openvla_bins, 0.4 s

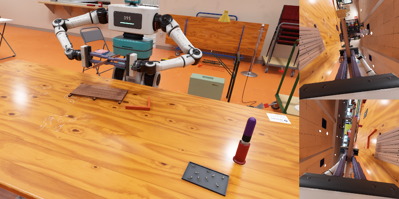R -260 -237 1303, 94 21 -28, -7 89 44, 26. L -237 -232 1296, -94 -21 28, 7 -90 -44, 15. Base. Camera 570, 7 -89 -44

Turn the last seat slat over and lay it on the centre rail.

126 128 128 128 128 128 1 128 128 128 128 128 128 0 128 128 128
